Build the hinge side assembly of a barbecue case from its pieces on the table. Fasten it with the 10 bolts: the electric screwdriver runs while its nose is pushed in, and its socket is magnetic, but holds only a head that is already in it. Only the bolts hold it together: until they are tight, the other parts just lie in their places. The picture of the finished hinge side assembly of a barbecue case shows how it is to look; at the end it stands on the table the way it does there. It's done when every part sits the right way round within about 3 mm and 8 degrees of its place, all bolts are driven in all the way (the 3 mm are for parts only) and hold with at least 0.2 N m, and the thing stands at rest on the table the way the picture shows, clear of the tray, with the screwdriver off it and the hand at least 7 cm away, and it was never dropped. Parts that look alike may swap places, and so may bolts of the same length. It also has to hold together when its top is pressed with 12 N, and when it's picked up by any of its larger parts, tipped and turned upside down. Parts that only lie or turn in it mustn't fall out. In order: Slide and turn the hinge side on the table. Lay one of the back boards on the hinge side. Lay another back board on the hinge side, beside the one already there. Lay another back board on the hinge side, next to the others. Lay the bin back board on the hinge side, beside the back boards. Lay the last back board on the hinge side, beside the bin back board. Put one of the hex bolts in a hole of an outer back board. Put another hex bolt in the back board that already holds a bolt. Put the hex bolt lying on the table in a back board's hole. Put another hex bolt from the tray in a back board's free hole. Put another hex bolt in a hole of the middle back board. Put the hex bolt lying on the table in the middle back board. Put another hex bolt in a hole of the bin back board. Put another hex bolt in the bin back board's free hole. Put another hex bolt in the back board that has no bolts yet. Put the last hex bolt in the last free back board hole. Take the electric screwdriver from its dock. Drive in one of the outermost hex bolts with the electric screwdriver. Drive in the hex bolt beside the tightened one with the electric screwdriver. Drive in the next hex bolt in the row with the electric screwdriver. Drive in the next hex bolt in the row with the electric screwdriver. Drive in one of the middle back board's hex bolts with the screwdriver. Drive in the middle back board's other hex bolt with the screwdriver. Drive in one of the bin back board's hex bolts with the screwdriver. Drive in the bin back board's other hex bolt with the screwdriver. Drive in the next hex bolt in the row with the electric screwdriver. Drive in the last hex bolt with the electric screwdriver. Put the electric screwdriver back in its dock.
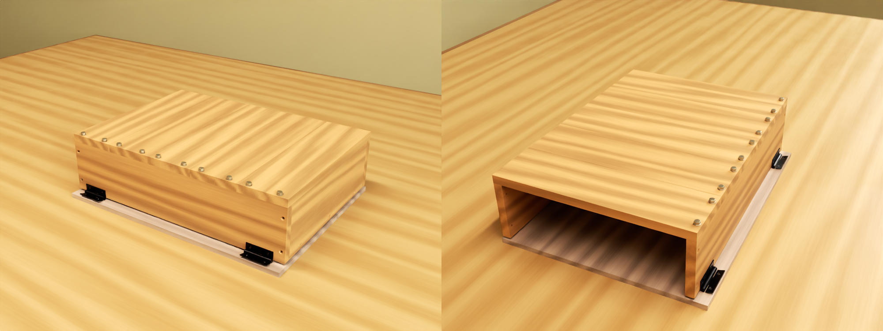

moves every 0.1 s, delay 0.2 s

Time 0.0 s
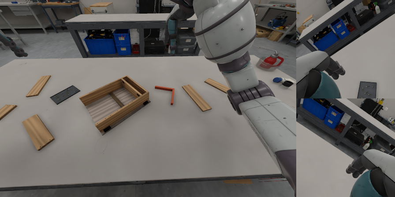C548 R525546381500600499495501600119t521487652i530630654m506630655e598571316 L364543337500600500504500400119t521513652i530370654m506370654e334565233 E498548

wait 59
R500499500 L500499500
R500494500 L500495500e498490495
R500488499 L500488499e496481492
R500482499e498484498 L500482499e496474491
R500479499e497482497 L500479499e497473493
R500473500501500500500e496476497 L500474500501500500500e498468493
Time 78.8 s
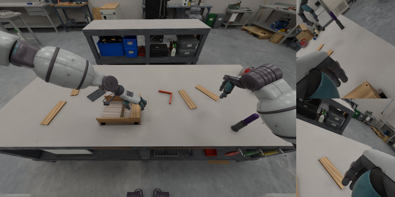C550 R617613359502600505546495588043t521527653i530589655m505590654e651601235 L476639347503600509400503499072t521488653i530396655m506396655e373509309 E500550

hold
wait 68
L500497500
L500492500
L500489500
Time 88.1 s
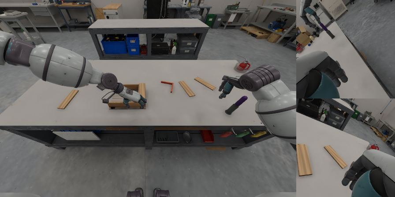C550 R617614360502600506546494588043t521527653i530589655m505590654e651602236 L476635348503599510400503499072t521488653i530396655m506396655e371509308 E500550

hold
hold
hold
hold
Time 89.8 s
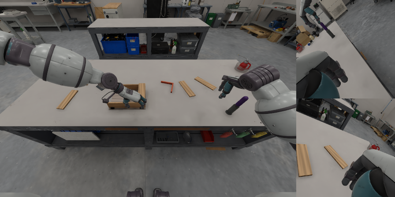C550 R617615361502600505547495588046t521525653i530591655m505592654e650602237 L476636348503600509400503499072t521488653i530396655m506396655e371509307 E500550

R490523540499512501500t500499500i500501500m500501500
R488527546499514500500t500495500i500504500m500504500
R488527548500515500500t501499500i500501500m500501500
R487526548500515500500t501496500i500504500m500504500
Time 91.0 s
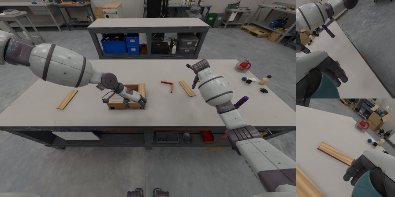C551 R602647416500600500589500545072t521512653i530604655m505604654e605616291 L476636348503600509400503499072t521488653i530396655m506396655e371509307 E500550

R489524542500513499500
R492518531501510499500
R495511519502506499500
R499505508
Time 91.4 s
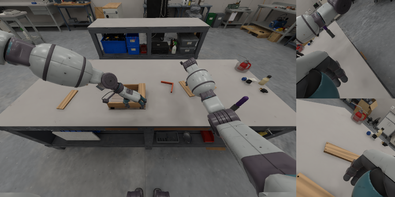C551 R599655430499600499595501531072t521512653i530604655m505604654e587608307 L476636348503600509400503499072t521488653i530396655m506396655e371509307 E500550

hold
hold
R500501499500500500500
hold
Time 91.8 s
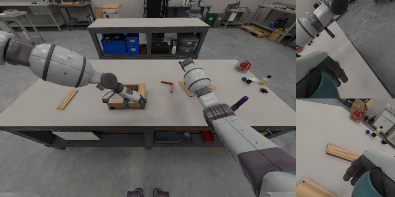C550 R598656433500600500596500529072t521512653i530604655m505604654e585607310 L476636348503600509400503499072t521488653i530396655m506396655e371509307 E500550

R500501500
hold
hold
hold
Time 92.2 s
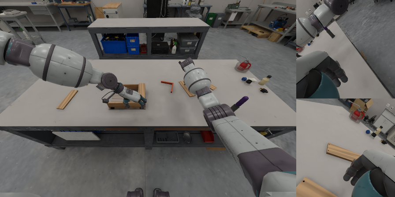C551 R598656433500600500596500529072t521512653i530604655m505604654e585607310 L476636348503600509400503499072t521488653i530396655m506396655e371509307 E500550

hold
R500501500
R497507498e502501498
R495514495
R493523492
R493527492
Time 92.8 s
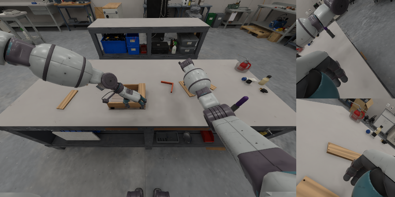C551 R597659432500600500596500529072t521512653i530604655m505604654e585607309 L476636348503600509400503499072t521488653i530396655m506396655e371509307 E500550

R494523495
R497515498
R499507500
hold
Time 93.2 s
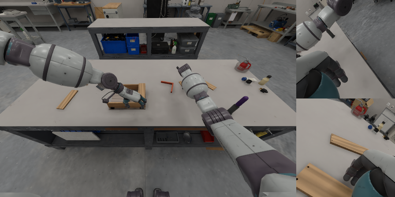C551 R595668430500600500596500528072t521512653i530604655m505604654e583611306 L476636348503600509400503499072t521488653i530396655m506396655e371509307 E500550

hold
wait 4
R500502500
R500503500t500504500i500498500m501497500
Rt500506500i500496500m501495500
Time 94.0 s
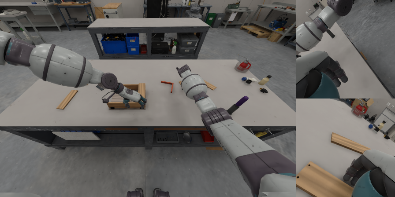C551 R595669430500600500596500528072t521512653i530604655m505604654e583611307 L476636348503600509400503499072t521488653i530396655m506396655e371509307 E500550

hold
Rt500504500i500496500m500495500
R500502500t500504500i500496500m500495500
R500503500t500499500i500496500m500495500
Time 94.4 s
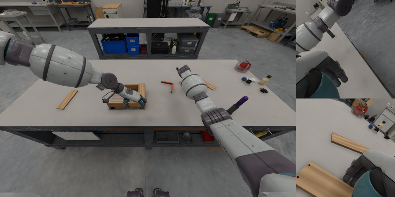C550 R595669430500600500596500528063t521517653i530602655m506599655e583611307 L476636348503600509400503499072t521488653i530396655m506396655e371509307 E500550

R500504500i500495500m500495500
Rm499500500
Ri500495500m500501500
Ri500495500
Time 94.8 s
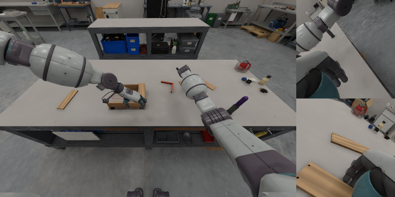C550 R595669430501600500596499528061t521516653i530599655m506596655e583611307 L476636348503600509400503499072t521488653i530396655m506396655e371509307 E500550

R499505499
Ri500495500
Ri500494500
hold
hold
Ri500493499
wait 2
R499504500t500505500i500497500m500498500
Rt501510499i500495499m500497499
Rt501515499i500491499m500495499
